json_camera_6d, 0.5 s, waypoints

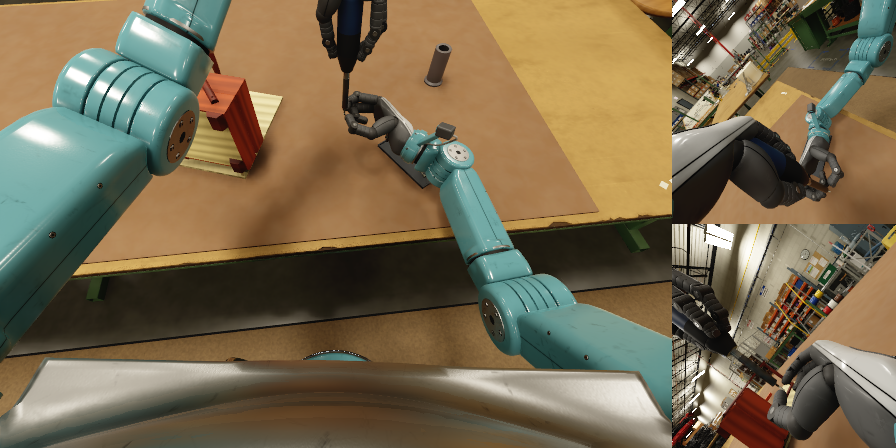R 10 -205 543, -98 2 -19, -10 -88 46, 4, tips 18 33 106, 18 61 108, 6 43 73. L 26 -264 439, 2 45 90, -100 4 0, 26, tips 15 -17 124, 24 -59 125, 6 -58 126. Base. Camera 1276, 0 -46 -89
{"right": {"position": [0.010, -0.205, 0.543], "rotation": [0.156, -0.471, -0.869, -0.104, -0.882, 0.459], "gripper": 0.004, "thumb": [0.018, 0.033, 0.106], "index": [0.018, 0.061, 0.108], "middle": [0.006, 0.043, 0.073]}, "left": {"position": [0.026, -0.264, 0.439], "rotation": [0.032, 0.895, -0.446, -0.999, 0.035, 0.000], "gripper": 0.026, "thumb": [0.015, -0.017, 0.124], "index": [0.024, -0.059, 0.125], "middle": [0.006, -0.058, 0.126]}, "base": [0.000, 0.000, 0.000]}

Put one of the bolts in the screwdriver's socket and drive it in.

{"right": {"position": [0.010, -0.205, 0.543], "rotation": [0.156, -0.470, -0.869, -0.104, -0.882, 0.459], "gripper": 0.003, "thumb": [0.018, 0.033, 0.106], "index": [0.018, 0.061, 0.108], "middle": [0.006, 0.044, 0.074]}, "left": {"position": [0.026, -0.272, 0.422], "rotation": [0.032, 0.894, -0.446, -0.999, 0.035, -0.001], "gripper": 0.012, "thumb": [0.014, -0.031, 0.122], "index": [0.022, -0.050, 0.122], "middle": [0.005, -0.047, 0.120]}, "base": [-0.001, 0.000, 0.000]}
